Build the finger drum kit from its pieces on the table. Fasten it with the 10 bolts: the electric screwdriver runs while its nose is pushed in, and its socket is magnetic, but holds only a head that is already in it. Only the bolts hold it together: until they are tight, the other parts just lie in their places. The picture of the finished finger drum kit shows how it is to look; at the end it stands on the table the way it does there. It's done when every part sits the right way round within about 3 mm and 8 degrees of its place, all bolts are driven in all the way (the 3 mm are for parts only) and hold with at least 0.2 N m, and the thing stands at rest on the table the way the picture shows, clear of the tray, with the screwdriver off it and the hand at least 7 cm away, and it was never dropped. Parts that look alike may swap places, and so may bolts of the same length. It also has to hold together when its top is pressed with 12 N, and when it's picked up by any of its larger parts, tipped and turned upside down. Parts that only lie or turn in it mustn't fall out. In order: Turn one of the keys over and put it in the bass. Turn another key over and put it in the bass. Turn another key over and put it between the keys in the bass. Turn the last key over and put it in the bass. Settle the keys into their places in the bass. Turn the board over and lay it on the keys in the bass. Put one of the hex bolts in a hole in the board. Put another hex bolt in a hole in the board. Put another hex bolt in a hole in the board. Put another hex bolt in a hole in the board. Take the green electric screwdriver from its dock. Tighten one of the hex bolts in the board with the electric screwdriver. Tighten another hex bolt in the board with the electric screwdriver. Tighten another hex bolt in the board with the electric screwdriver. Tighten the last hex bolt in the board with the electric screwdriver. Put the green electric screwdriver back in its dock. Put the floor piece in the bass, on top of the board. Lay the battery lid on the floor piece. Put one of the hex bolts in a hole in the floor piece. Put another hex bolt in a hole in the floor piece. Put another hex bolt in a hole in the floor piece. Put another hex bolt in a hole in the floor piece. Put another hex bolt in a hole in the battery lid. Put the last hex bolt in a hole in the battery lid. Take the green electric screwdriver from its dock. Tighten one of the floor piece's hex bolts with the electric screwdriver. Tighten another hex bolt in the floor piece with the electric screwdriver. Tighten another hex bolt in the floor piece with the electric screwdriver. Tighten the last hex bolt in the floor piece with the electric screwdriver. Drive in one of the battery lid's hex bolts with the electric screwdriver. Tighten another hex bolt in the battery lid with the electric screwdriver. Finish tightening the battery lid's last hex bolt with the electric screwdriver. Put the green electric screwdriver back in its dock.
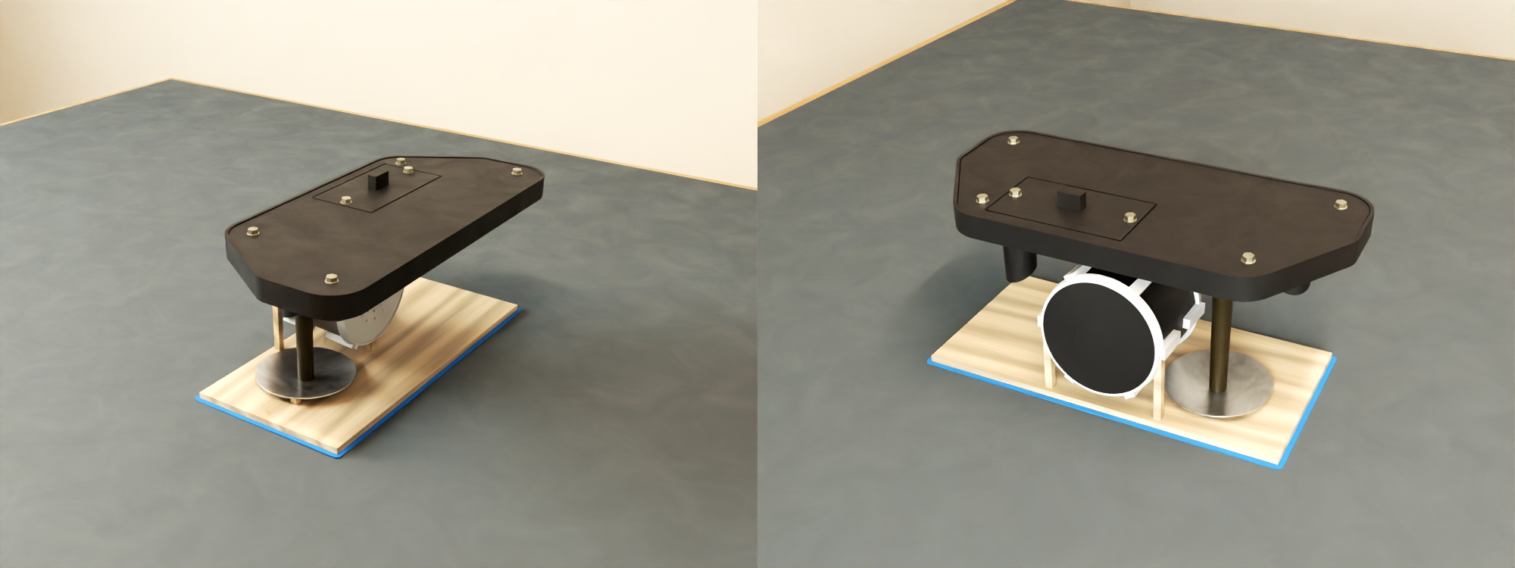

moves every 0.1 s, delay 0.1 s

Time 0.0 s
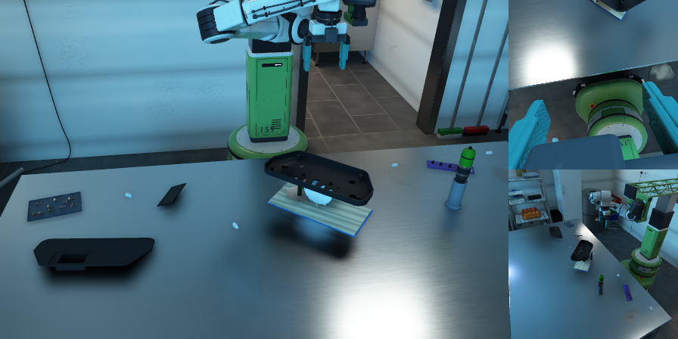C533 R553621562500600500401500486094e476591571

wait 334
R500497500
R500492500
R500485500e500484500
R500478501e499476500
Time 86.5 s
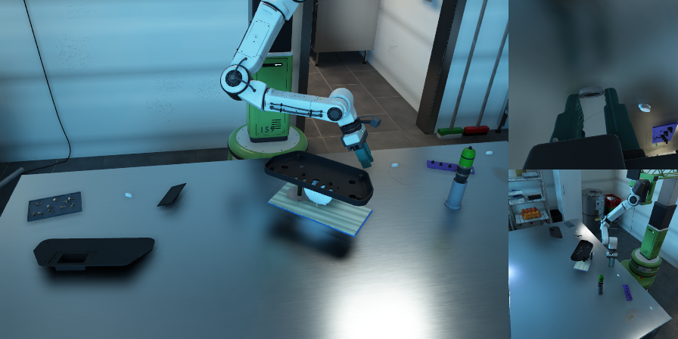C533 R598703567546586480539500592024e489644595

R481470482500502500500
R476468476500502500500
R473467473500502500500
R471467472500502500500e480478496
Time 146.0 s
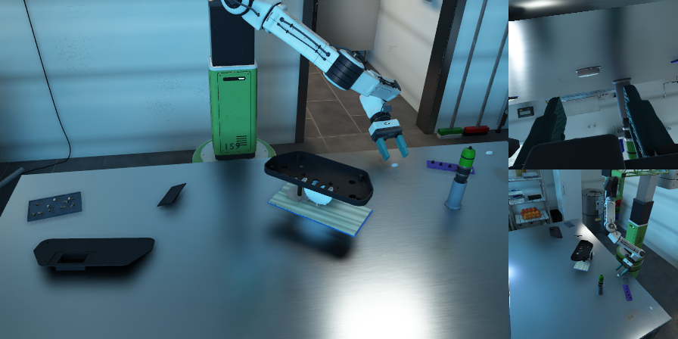C533 R623703573523550416596500527057e569624569

R501510497500501500497e503499508
R500509499
R501506500500500500497e503498505
hold
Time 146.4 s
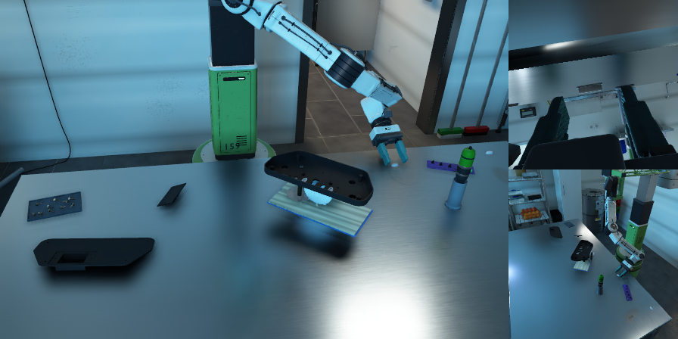C533 R623707572522550416597500526051e570624572

R500500500500500500497
hold
R500500500500500500497
hold
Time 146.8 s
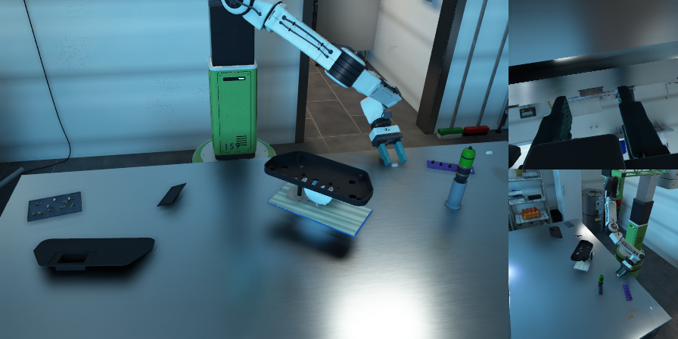C533 R623707572522550416597500526045e570623572

R500499500500500500497
hold
R500500500500500500497
hold
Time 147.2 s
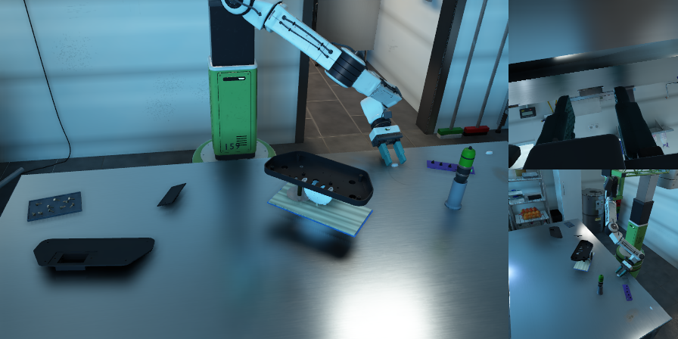C533 R623707572522550416597500526039e570623572

R500500500500500500497
hold
R500499500500500500497
hold
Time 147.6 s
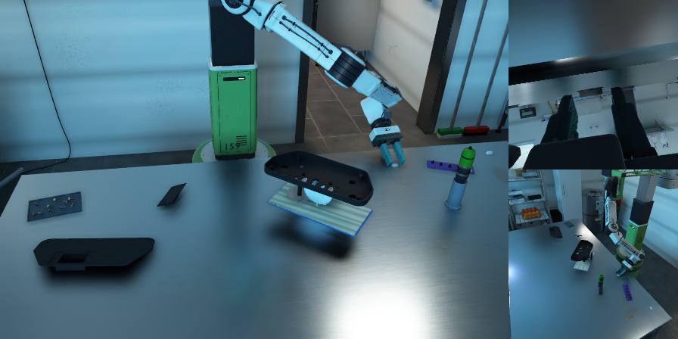C533 R623707572522550416597500526033e570623572

R499500500500500500497
hold
R500500500500500500497
hold
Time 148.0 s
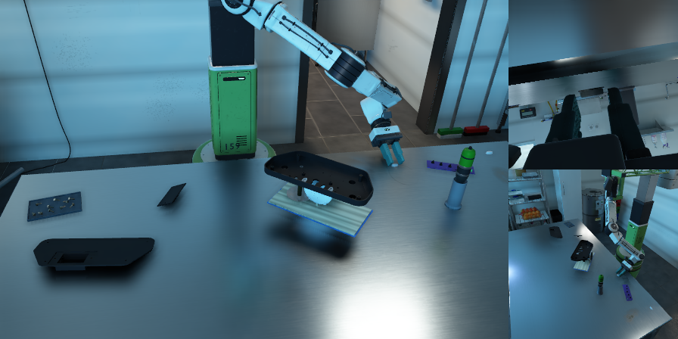C533 R623707572522550416597500526027e570623572

R500499500500500500497
hold
R500500500500500500497
hold
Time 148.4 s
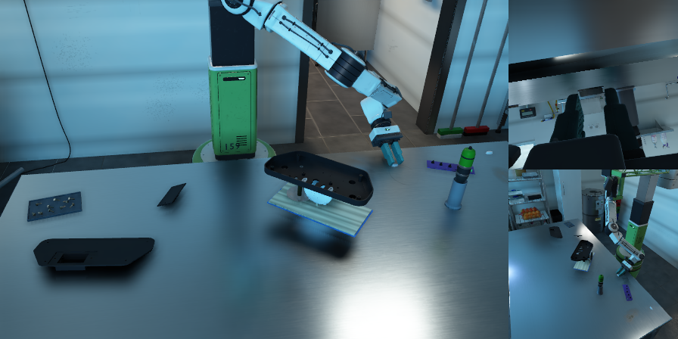C533 R623707572522550416597500526022e570623572

R500500501500500500497
hold
hold
R500500500501500500497
hold
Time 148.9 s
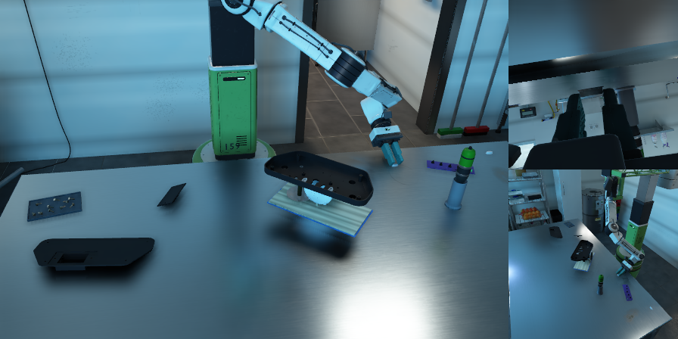C533 R623707572522550416597500526021e570623572

hold
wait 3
R500499500503500500500
R500498499507500501500e501490490
R501498499511500503500e503483484
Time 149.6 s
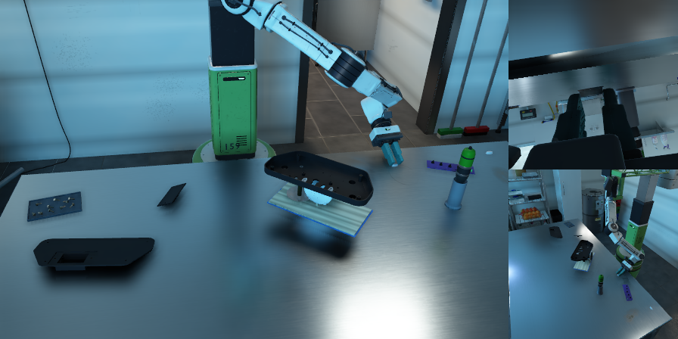C533 R623707572522553418597500526021e570622570

R501498499515500504500e502479479
R500498498519500505500e497479471
R500498497522500506500
R500500498525500507500
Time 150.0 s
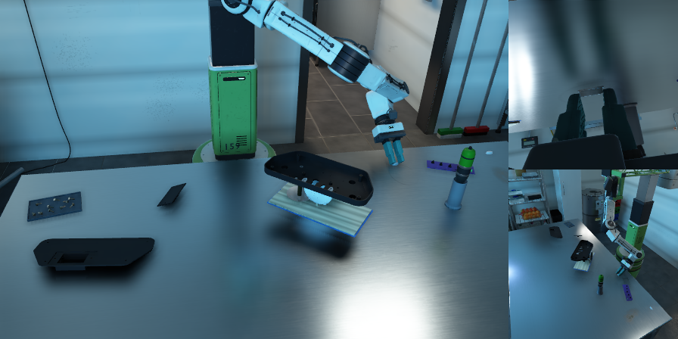C533 R623707572517575436597500526021e569614559

R500500498527500507500
R501501498527500507500
R501502499527500507500
R500503499527500507500
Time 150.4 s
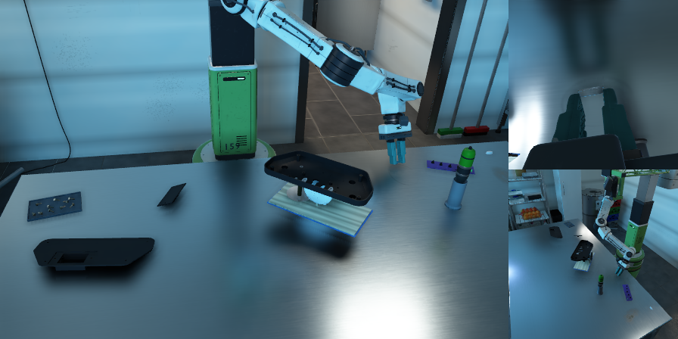C533 R624707571508595469597500526021e559614546

R500503499527500507500
R500504500526500506500
R500505500524500506500
R500505500520500505500
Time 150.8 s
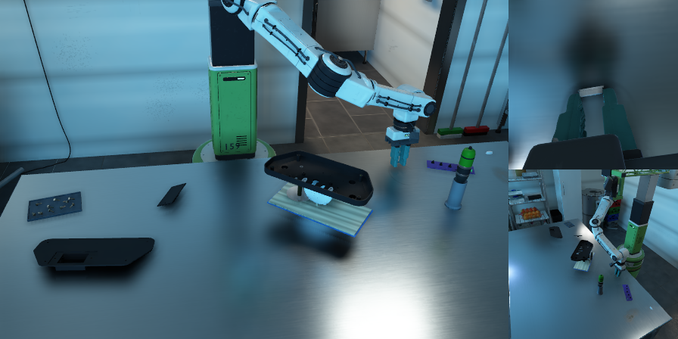C533 R624709571498600505597500526021e552620542

R500504500515500504500
R499503501511500502500
R499501501507500501500
R499501500
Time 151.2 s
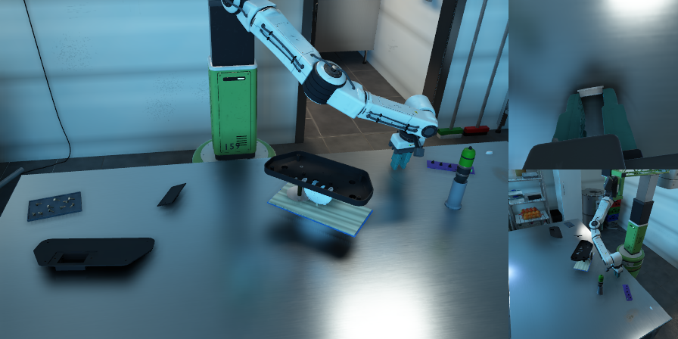C533 R624710571494597522597500526021e551624544

R500500499501500500500
R500500500
hold
hold
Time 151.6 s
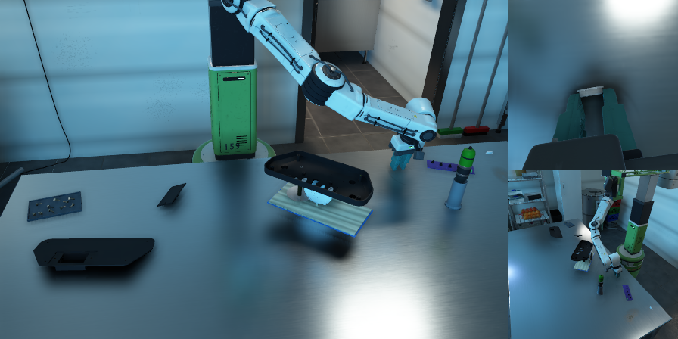C533 R624710571494597524597499526021e551624544

R500500500500500501521
hold
hold
hold
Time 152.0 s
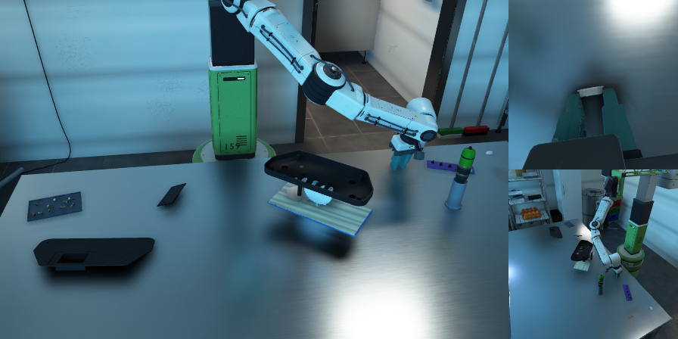C533 R624710571493597524597500526029e551624544

hold
hold
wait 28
R500499500499500499503
R500497500496500499503
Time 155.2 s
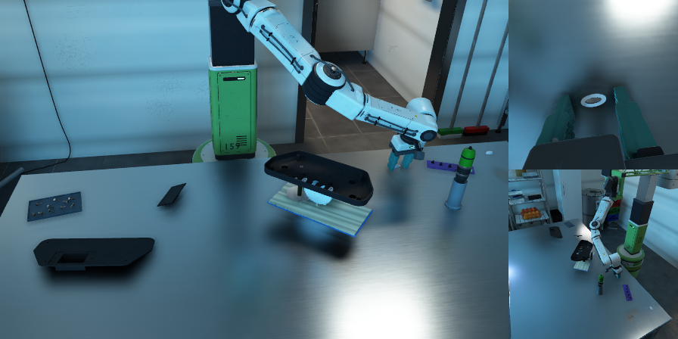C533 R624710571493597524597500526042e551624544

R500496499493500498497
R501497499489500497500
R500498498484500496500
R501497498480499494500
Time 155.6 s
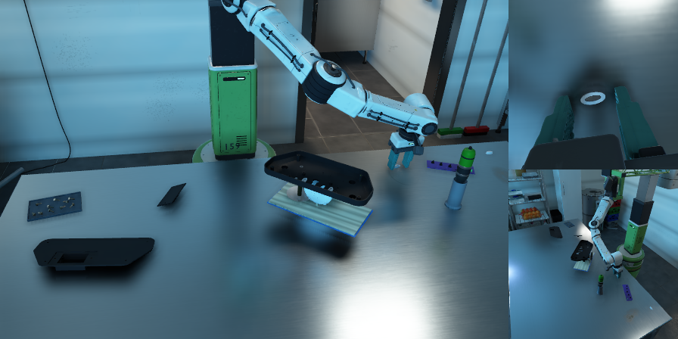C533 R624709571497599511597500526039e552620542

R501496498477499494497
R500496498475499494500
R501497499476499493500
R501497499478499494500
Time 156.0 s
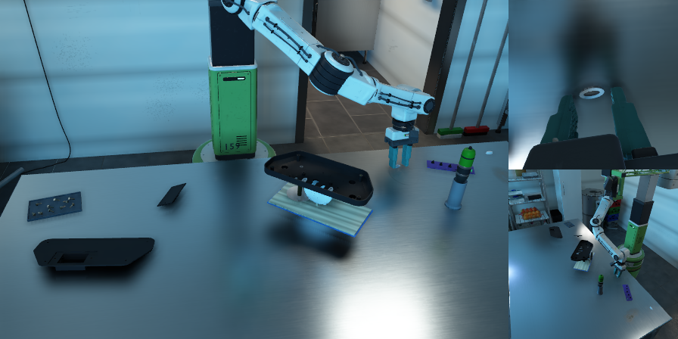C533 R624708570507597477596500527036e558614544

R500498499482500495500
R500498499486500496500
R500500499490500498503
R500504500494500499500
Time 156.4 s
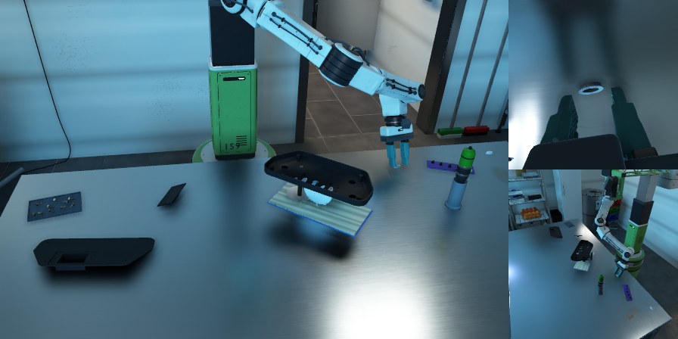C533 R624707569514588455596499528036e563612549

R500505500
hold
R500501501500500500497
hold
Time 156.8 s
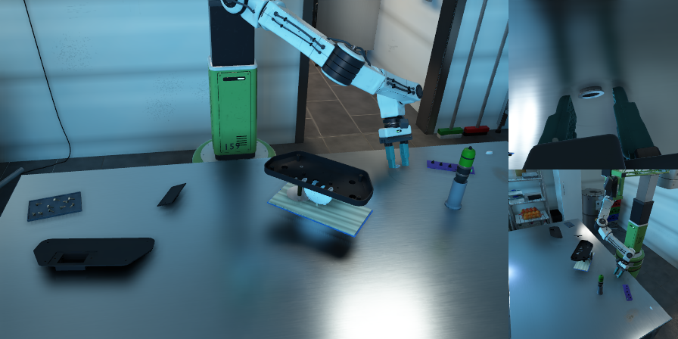C533 R624709569514587452596500528039e564613551

hold
hold
hold
hold
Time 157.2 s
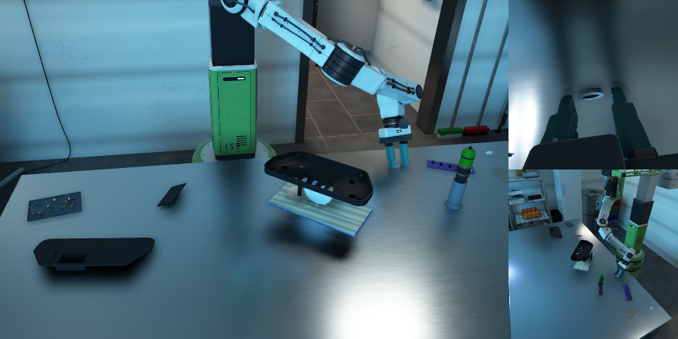C533 R624709569514587452596500528036e564613551

hold
hold
R500499500500500500503
hold
hold
R500500500500500500497
R500500500500500500497
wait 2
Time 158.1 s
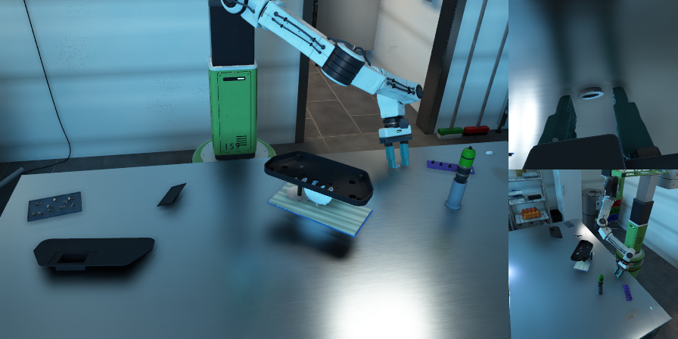C533 R625709569514587452596500528039e564613551

R500500500500500500497
R500500500500500500497
R499500500500500500497
hold
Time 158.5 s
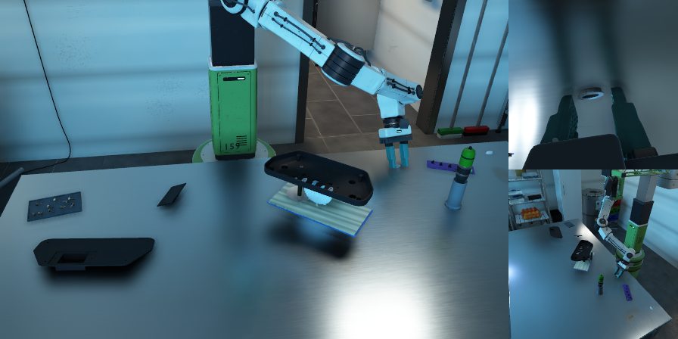C533 R624709569514587452596500528031e564613551

R500499500500500500497
hold
R500499500500500500497
hold
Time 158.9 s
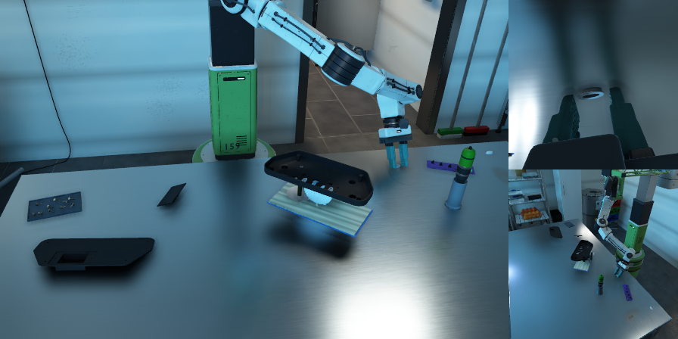C533 R624709569514587452596500528033e564613551

hold
R500500500500500500497
hold
hold
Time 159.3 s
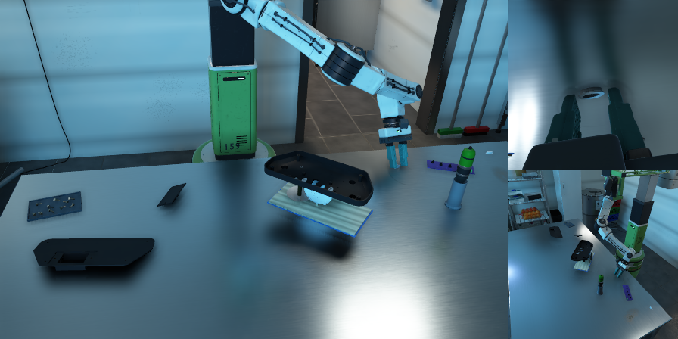C533 R624709569514587452596500528030e564613551

hold
hold
R500500500500500500497
hold
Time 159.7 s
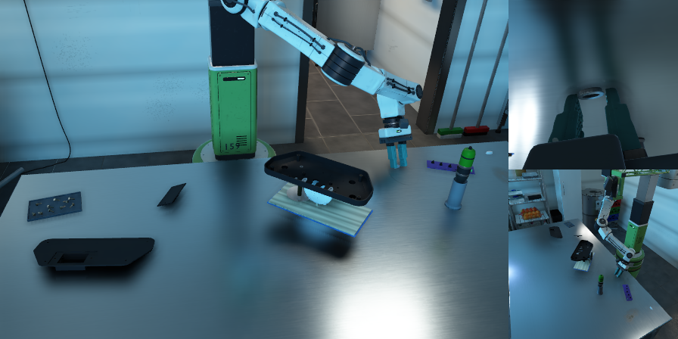C533 R624709569514587452596500528024e564613551

R500499500500500500497
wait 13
R500499500
R500493500
R499486499500499501500
R500479494500496503500
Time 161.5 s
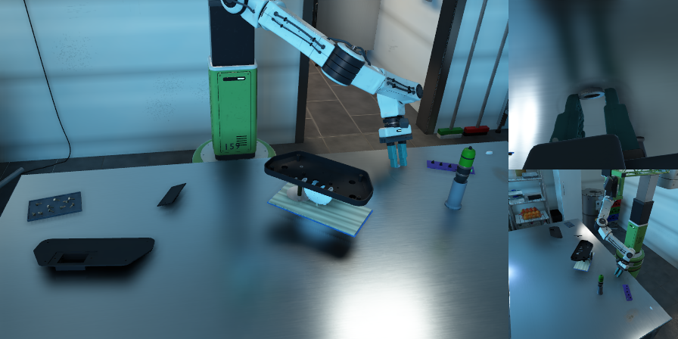C533 R624707569514587452596500528024e564611549

R500476487501493505500
R501477477501487510500
R502480471502481514500
R502482468503477516500
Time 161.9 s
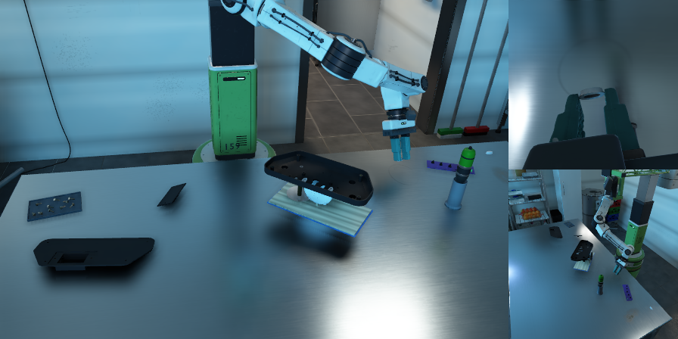C533 R625698562511588455590510542024e562603542

R501483469503475516500
R500484471503475516500
R499485473504475516500
R497487475505474515500
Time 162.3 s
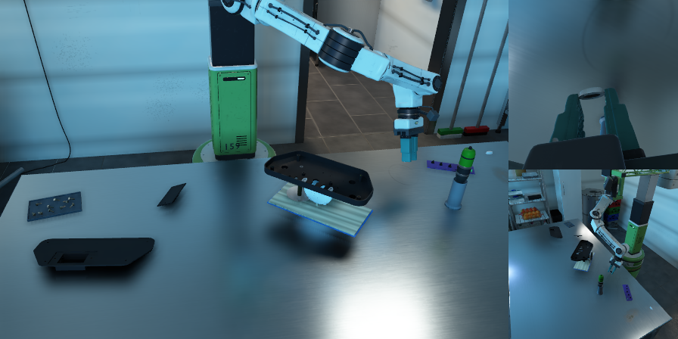C533 R625691549505592462566526571024e558596536

R496487476505474514500
R495488478506473513500
R495488479506473513500
R493489480506473512500
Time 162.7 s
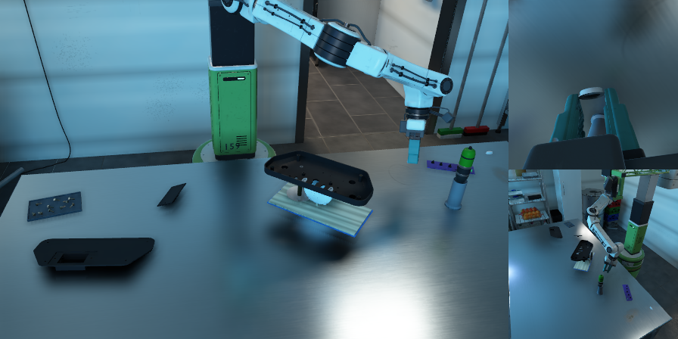C533 R623685540499595470528529592024e554592532

R491489483507473512500
R490489483508473512500
R489489485508473511500
R488490486508473510500
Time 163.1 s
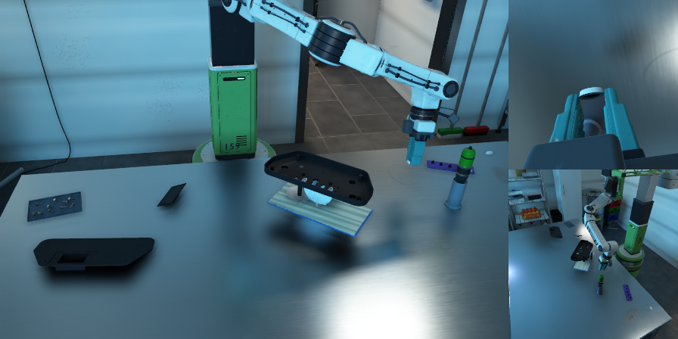C533 R620681532492597478485520597024e550590528

R486490486509473509500
R485490487510473509500
R483490487510473508500
R482491489510472508500
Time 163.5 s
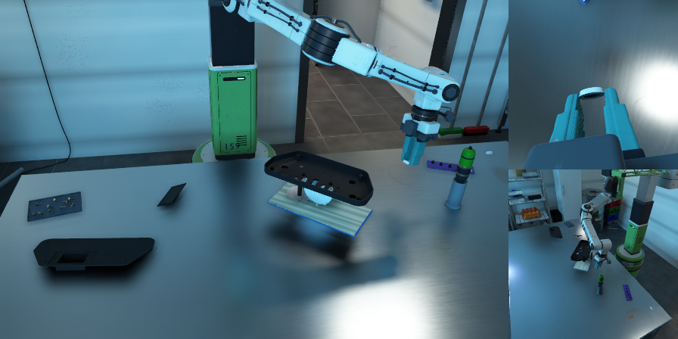C533 R613676525485598488443501582024e545589524

R480491489510472507500
R479491490511473506500
R477491490512473506500
R476490490512473505500
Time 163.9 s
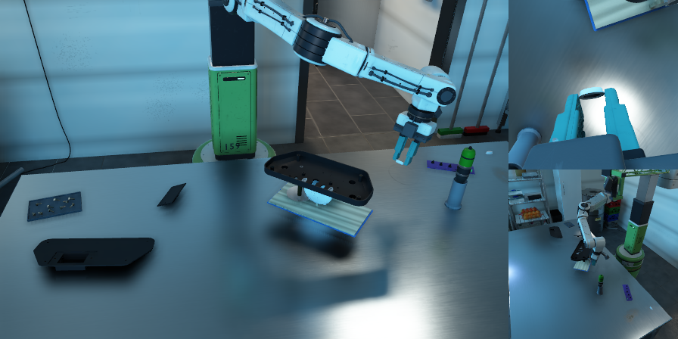C533 R605673522480598495419486556024e538587520

R475490490513473505500
R473490491513473504500
R472492492513473503500
R470494491514473503500
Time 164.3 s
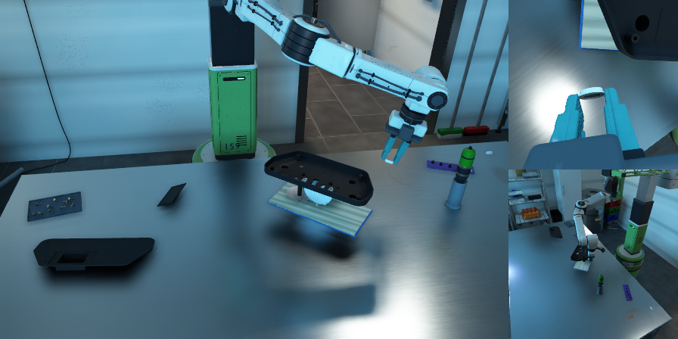C533 R594669517474596504405474517024e530586516

R469497491515474503500
R467499492515474502500
R465501492515474501500
R464501492515474500500
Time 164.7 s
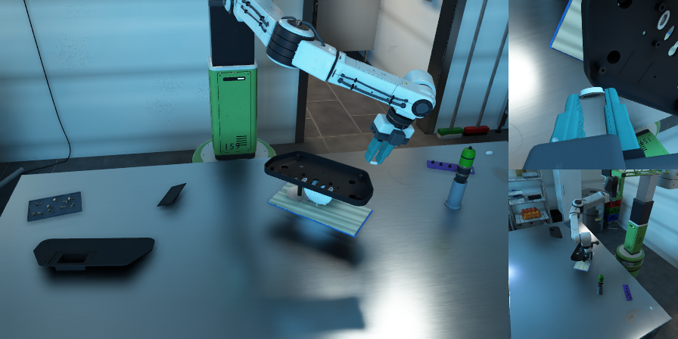C533 R581668514468594513408472474024e520587513

R462502492516475499500
R459503492516475499500
R457504492516475499500
R457506492516476498500
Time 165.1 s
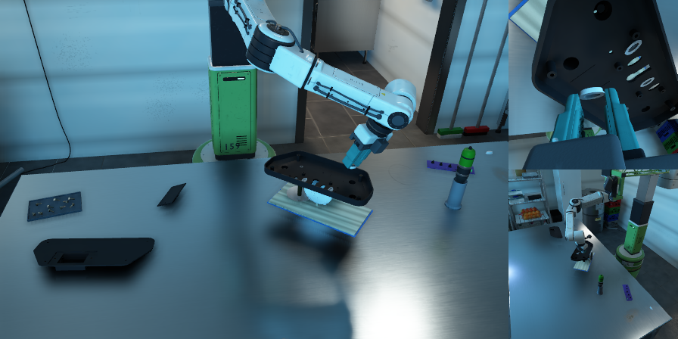C533 R564669510463590521424484437024e508589510

R459509492515480498500
R470514495511486498500
R482518497506492499500
R492517499502496500500
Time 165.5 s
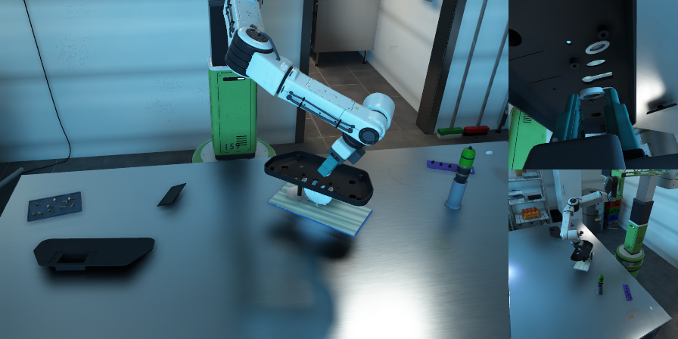C533 R550674507459587528443500418024e499593510

R497513499
R499507500
hold
hold
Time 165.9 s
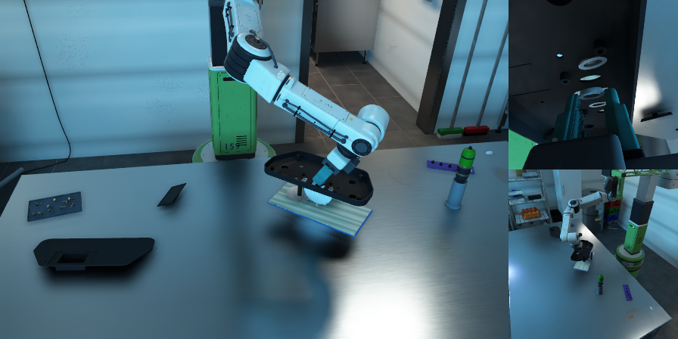C533 R548679507458586528445500417024e499595511

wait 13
R500500500
R501502499
R501504499501499501500
R500505499
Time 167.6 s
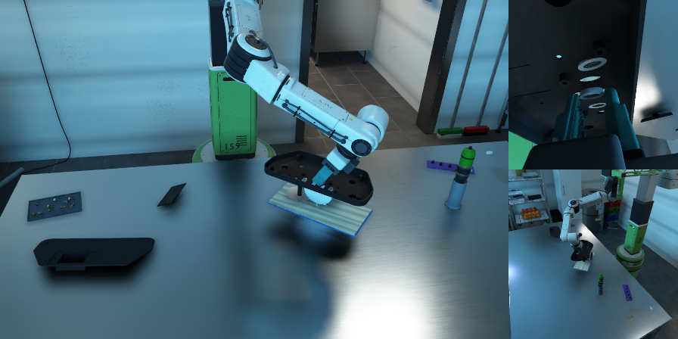C533 R548679507458586528445500417024e500595511

R500504500
R500502500
hold
R500500500
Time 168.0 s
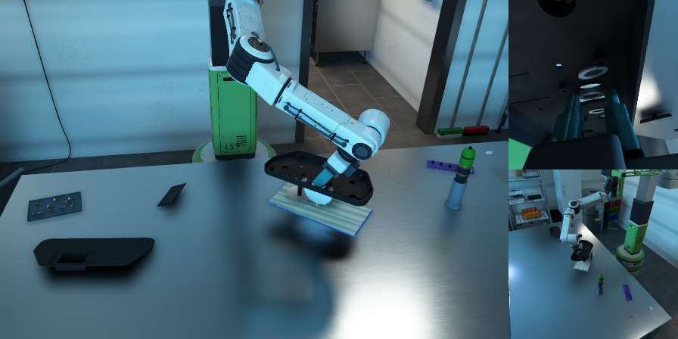C533 R548681507457586528445500416024e501596511

hold
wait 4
R500502500
R500503500
hold
